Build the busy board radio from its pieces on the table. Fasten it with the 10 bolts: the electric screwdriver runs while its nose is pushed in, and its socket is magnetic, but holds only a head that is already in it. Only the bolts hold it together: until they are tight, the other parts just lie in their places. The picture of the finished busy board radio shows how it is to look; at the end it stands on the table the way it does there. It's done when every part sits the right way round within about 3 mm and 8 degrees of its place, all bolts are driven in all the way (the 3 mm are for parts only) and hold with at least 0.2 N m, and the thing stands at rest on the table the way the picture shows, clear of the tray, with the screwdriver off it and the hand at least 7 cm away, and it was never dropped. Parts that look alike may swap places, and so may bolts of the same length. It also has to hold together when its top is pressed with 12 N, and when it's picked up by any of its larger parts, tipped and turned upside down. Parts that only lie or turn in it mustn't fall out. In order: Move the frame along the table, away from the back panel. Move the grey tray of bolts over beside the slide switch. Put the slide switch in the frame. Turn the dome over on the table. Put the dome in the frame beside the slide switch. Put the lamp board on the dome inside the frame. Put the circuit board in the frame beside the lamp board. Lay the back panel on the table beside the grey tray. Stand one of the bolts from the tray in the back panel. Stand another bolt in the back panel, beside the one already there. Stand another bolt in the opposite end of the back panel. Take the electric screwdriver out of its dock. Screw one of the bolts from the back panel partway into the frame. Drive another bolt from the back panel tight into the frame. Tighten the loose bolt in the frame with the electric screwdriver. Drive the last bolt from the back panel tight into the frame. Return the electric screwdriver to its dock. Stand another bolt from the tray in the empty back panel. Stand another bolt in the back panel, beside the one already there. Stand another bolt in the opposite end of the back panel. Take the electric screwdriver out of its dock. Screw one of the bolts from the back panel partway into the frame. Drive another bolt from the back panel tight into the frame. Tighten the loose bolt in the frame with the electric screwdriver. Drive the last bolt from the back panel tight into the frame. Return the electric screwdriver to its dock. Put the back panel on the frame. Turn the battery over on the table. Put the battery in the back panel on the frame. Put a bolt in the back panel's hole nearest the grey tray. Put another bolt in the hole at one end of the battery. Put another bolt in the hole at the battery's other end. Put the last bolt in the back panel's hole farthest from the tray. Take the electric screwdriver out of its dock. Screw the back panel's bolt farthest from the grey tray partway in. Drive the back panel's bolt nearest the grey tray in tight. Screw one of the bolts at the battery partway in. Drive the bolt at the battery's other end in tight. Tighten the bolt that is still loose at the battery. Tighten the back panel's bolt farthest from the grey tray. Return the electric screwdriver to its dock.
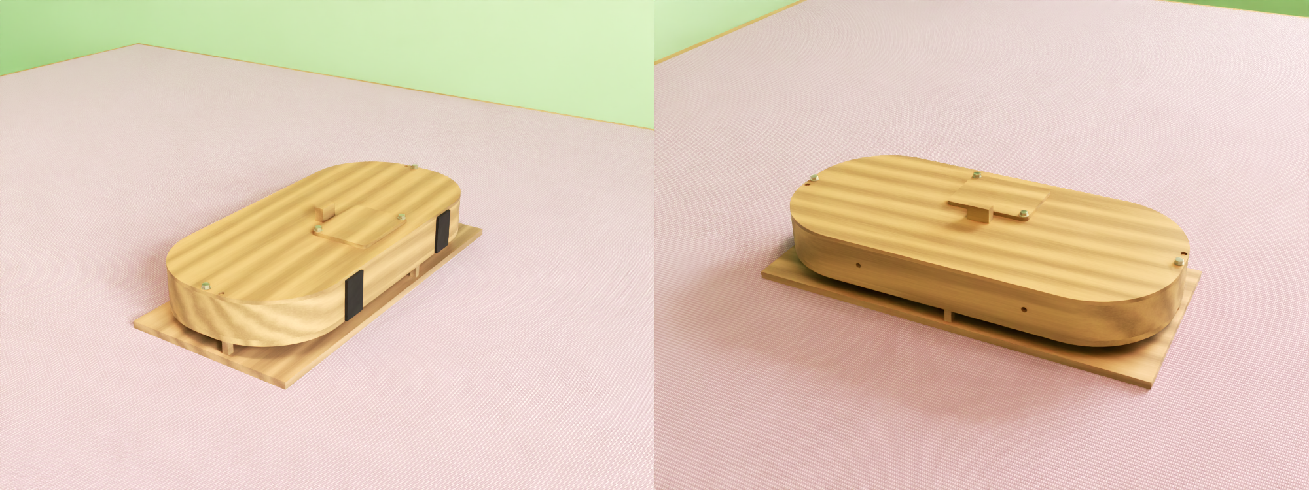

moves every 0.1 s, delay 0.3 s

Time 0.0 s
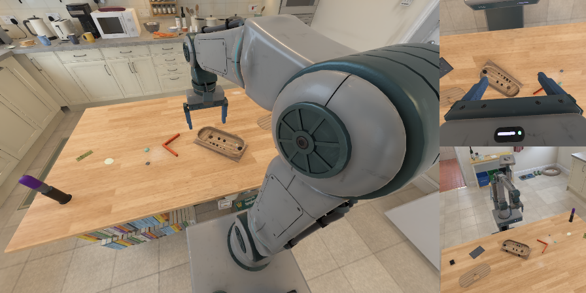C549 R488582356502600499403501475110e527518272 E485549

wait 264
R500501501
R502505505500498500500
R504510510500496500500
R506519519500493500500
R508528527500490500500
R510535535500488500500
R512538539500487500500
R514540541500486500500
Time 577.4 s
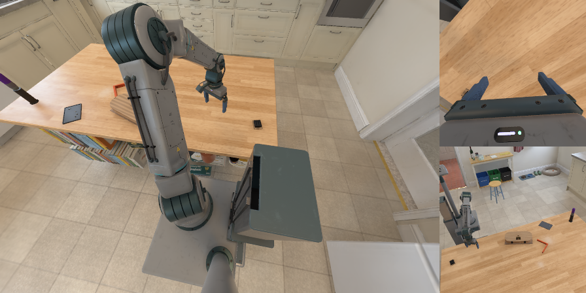C559 R498633400500600499424501566110e462533328 E420558

B445500500
B449500500
B453500500
B457500500
B461500500
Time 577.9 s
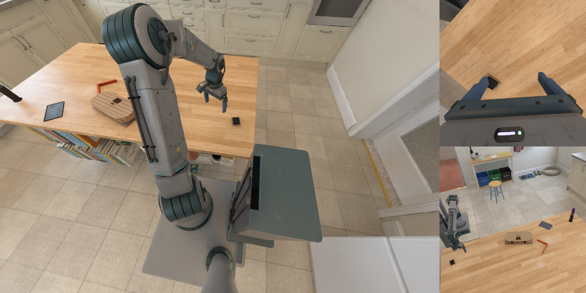C559 R498633400500600499424501566110e459533329 E420558

B465500500
B470500500
B474500500
B479500500
B484500500
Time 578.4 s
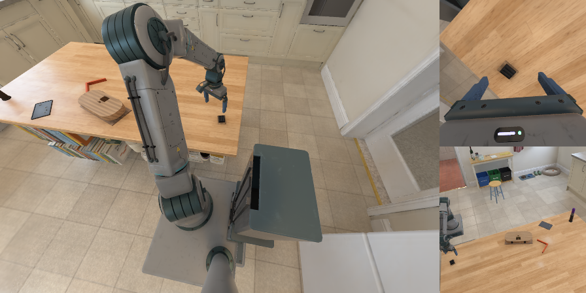C559 R498633400500600499424501566110e460533328 E420558

B489500500
B494500500
hold
hold
R499500499
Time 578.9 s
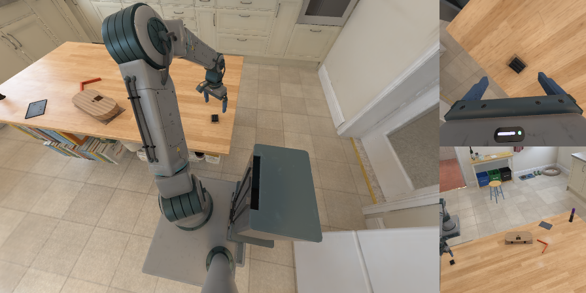C559 R498633400500600499424501566110e462533328 E420558

hold
hold
hold
hold
hold
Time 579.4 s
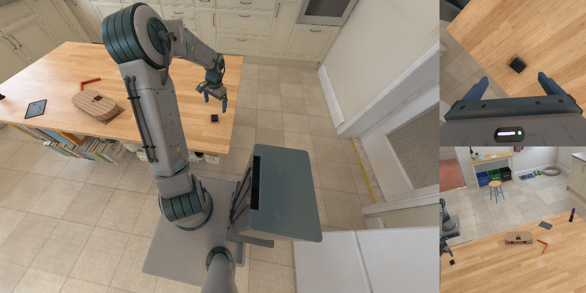C559 R497633400500600499424501566110e462533328 E420558

R500500501
hold
R500500500
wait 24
R499501500
R497504500500499500500
R493509501500498500500
R488517503500497500500
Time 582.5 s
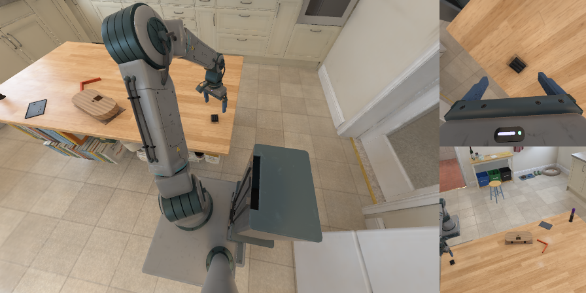C559 R497633400500600499424501566110e462533328 E420558

R485524504499496500500
R488527504499497500500
R493525503500498500500
R498518501
R500511499
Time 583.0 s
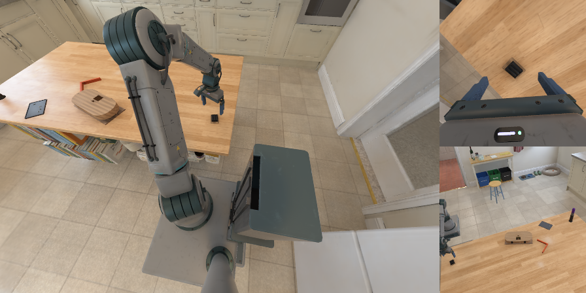C559 R492641402501600498421502562110e460536333 E420558

R500505499
hold
hold
hold
hold
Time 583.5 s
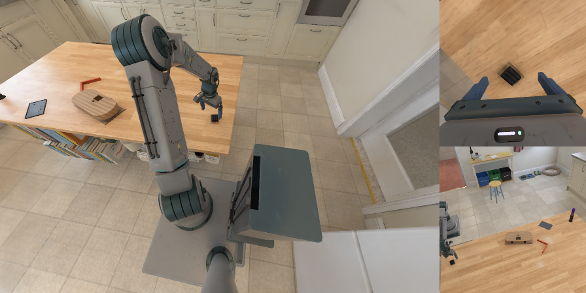C559 R491648402501600498421502561110e460539335 E420558

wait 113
R500500500500500500471
R500500500499502501500
R501501501499506502500
R502502501497513503500
R504504501495520504500
R505505502494525507500
R506505502494528509500
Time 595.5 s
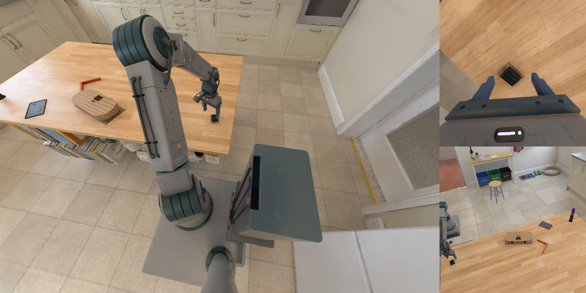C559 R492648402498600497425501566081e460540337 E420558

R506504501493528513500
R506505502492526517500
R507505502492522522500
R506505502493519526500
R505504501494514529500
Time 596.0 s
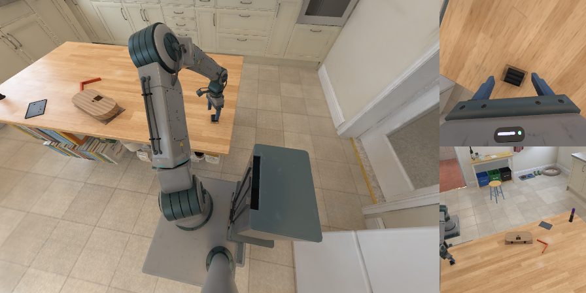C559 R496652401479597490461501592081e467546344 E420558

R505504501495510531500
R504504502496508532500
R504504501497507531500
R504504501498505527500
R504504500499504522500
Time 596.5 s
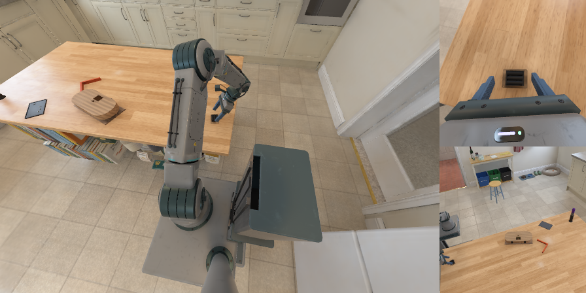C559 R500657401434575490487502599081e491559353 E420558

R502506500499503515500
R501508500500502508500
R499507501500500503500
R500503500500500501500
hold
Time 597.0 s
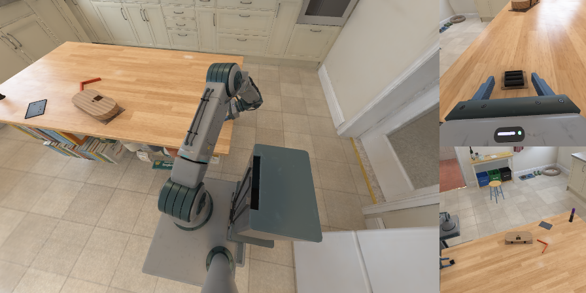C559 R501661401411545494494502600081e504571355 E420558

hold
hold
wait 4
R500503500
R500506500
R500507501
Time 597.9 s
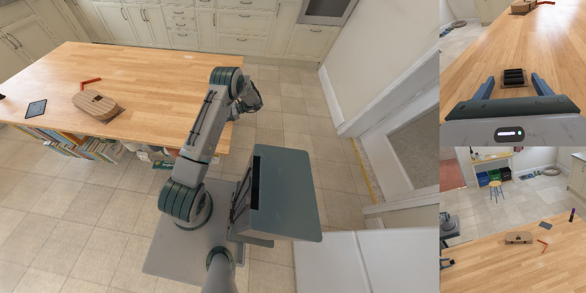C559 R501663401410542494495502600081e506574356 E420558

R500506501
R500504501
R500502500
hold
R500501500500500499497
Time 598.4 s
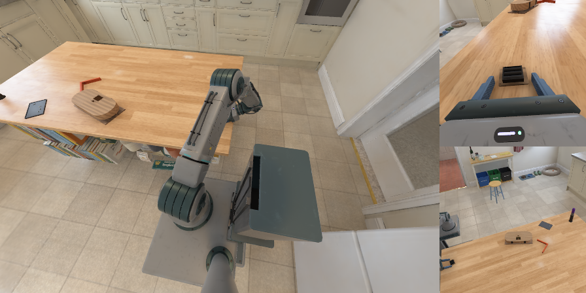C559 R501666401409542494495502600081e506576357 E420558

R500501500500500499496
hold
R500501500500500500497
hold
R500501500500500500497
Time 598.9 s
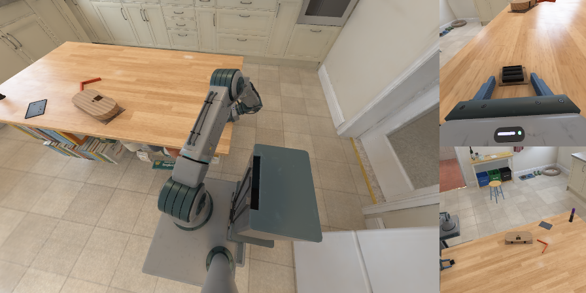C559 R501666401410543494495502600077e506576357 E420558

hold
R500501500500500500497
hold
R500501500500500499497
hold
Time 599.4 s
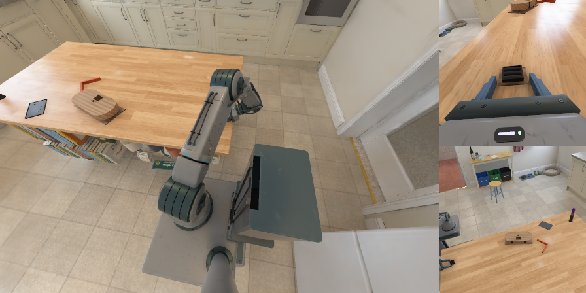C559 R501666401410542494495502600069e506576357 E420558

R500501500500500500497
hold
hold
hold
hold
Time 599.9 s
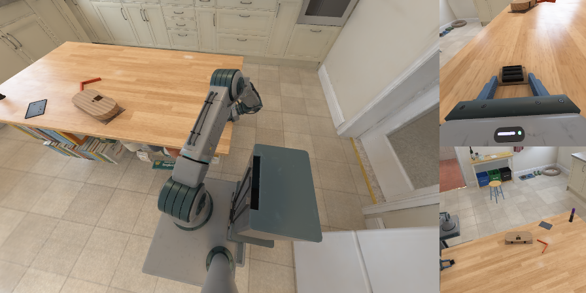C559 R501666401410542494494502600067e506576357 E420558

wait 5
R500499500500500497500
R500496500500500494500
R499492500501500489500
R498490499501500482500
R497489499501500475500
R498489499501500471500
R499489500501500468500
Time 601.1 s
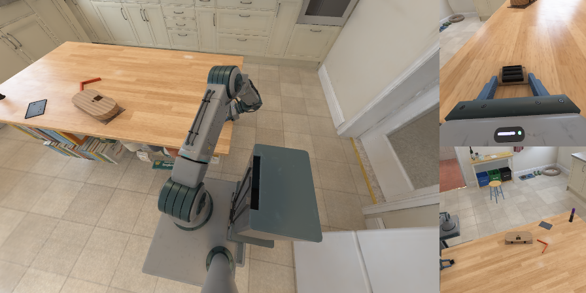C559 R501664401413549494495502600067e503572356 E420558

R499489500501500467500
R499491500502499467500
R500494500502499468500
R500497500501500468500
R500498500501500467500
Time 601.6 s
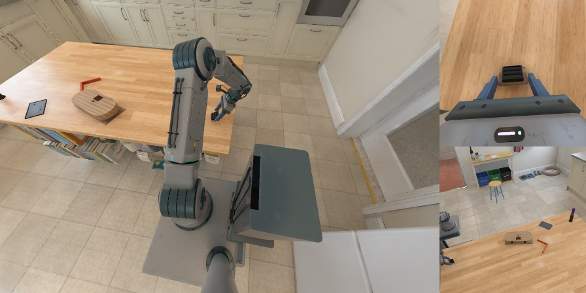C559 R500656401448585496496502600067e481552349 E420558

R500498500501500467500
R500498500501500467500
R500500500501500467500
R500503500501500466500e423539493
R501505500501500466500
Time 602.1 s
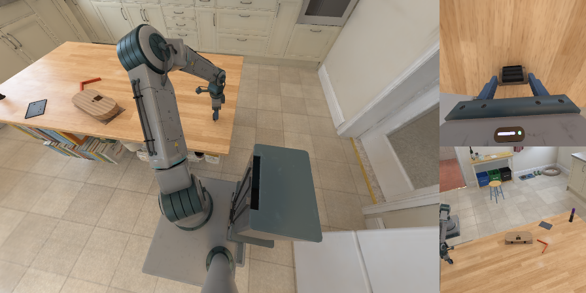C559 R499651401502600499496501600067e453545341 E420558

R501506500501500467500
R500506500501500471500
R498506500501500478500
R494506500
R488505499500500504500
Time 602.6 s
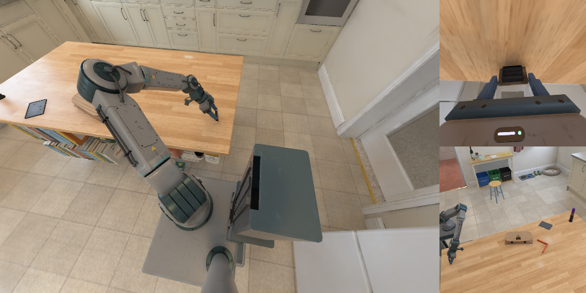C559 R497650401556583501497500600067e417565336 E420558

R483506499499500514500
R482507498499500517508
R483510499499500518500
R486511499499500518500
R491510500499500516500
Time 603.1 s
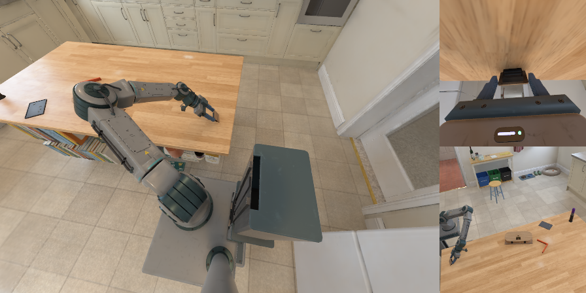C559 R491653401562578502497500600067e411570334 E420558

R493509500499500511500
R496506500500500507500
hold
R500500500500500501514
R500500500500500500512
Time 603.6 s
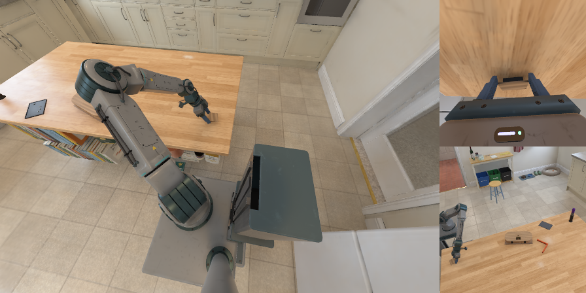C559 R487658400542591501497501600067e421561337 E420558

hold
hold
hold
hold
hold
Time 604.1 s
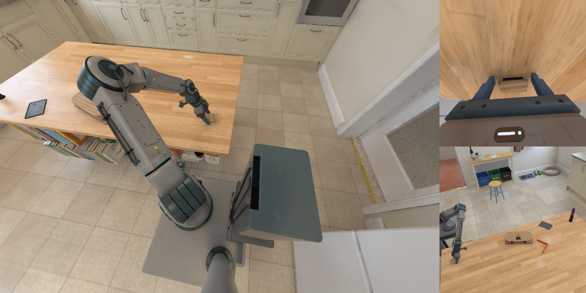C559 R487658400539592501496500600079e423560337 E420558

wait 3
R500498500
R500494500
R501490500500500502500
R504487500499500508500
R509485500499500514500
R512487500499500519500
R512490500499500521500
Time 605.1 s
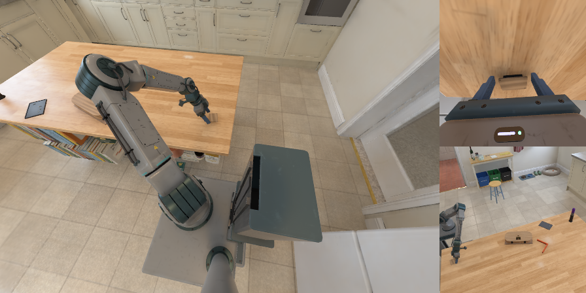C559 R487656400537593501496500600079e424558336 E420558

R510492500499500519500
R508493500499500515518
R505496500500500510500
R503498500500500506500
R501499500500500503500
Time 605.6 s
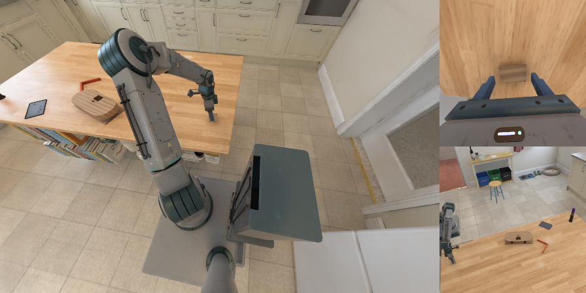C559 R494651401505600499496502600081e449545339 E420558

hold
R500500500
hold
hold
hold
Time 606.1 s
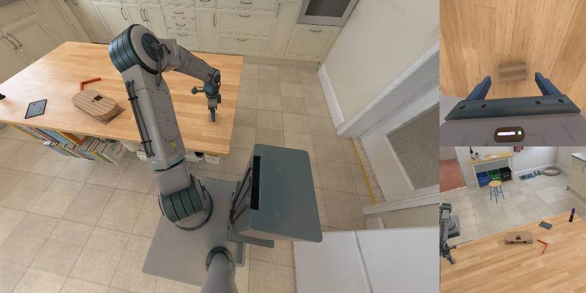C559 R495651401499600499496501600097e453544340 E420558

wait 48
R500500500500500500496
R500505500
R500511500500501501496
R500514500
R499514500500500500496
R499512500500500500500
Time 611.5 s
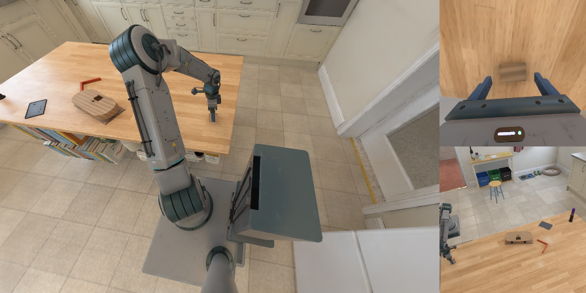C559 R495653401499600499497501600089e453545341 E420558

R500510500500500500497
hold
R500502500
hold
R500500500500500500496
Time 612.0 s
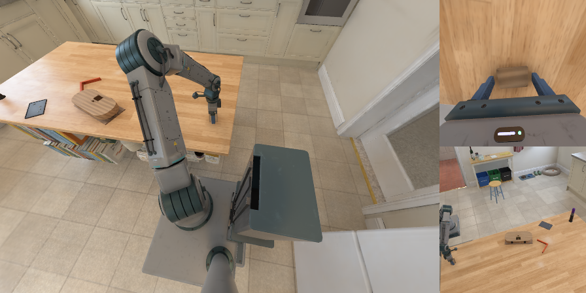C559 R495658401498600499497501600082e453548343 E420558

hold
R500500499500500500496
hold
R500500500500500500496
hold
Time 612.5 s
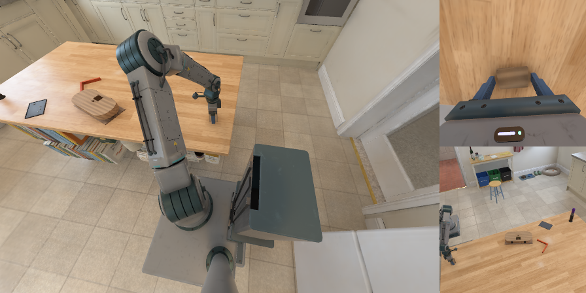C559 R495659401498600499497501600074e453548343 E420558

R500500500500500500496
hold
R500500500500500500496
hold
hold
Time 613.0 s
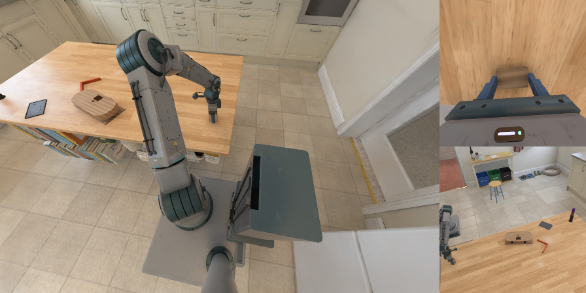C559 R495659401498600499497501600067e453548343 E420558

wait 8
R499495499
R500489499
R501482499500506500500
R502477500500513500500
R503478501500521500500
R504484500500527500500
R505489500499531500500
